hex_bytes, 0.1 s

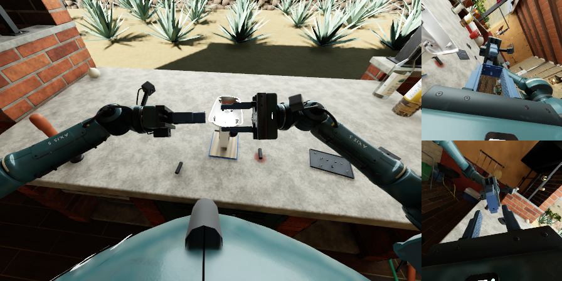R 38 251 312, -100 0 -3, -3 -71 71, 44. L -25 249 309, 100 0 3, 2 -71 -70, 40. Base. Camera 525, 0 73 68, 100 0 0

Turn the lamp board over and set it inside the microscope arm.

80880B8338008008009AA800800800800800800B17800800800
